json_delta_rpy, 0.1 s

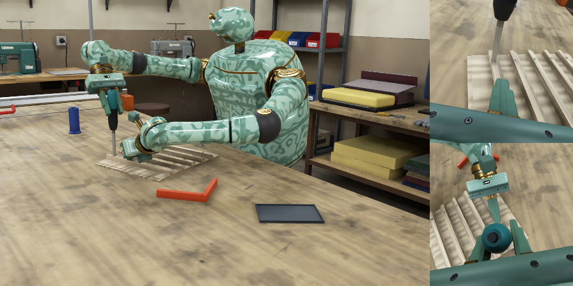R 674 18 170, 0 61 -80, 100 0 0, 29. L 652 75 37, 1 -86 -52, -100 0 -1, 0. Base. Camera 1205 1282 439, -57 -78 -26, -81 58 2

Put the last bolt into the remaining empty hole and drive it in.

{"right": {"grip": 0.01}}
